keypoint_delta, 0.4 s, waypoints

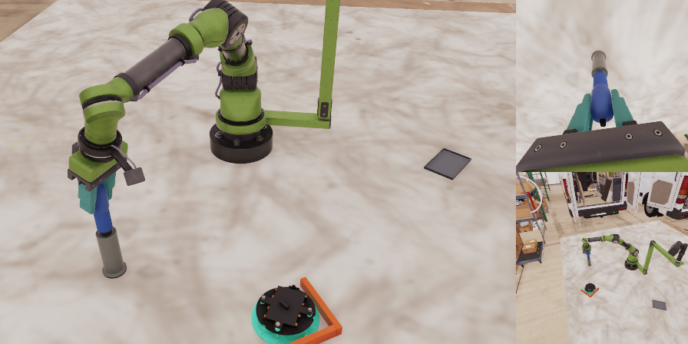R -297 603 748, -25 96 14, -47 0 -88, 35. Camera 787, 0 59 81, 100 0 0

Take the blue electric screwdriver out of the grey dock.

R500451500483500470516500531
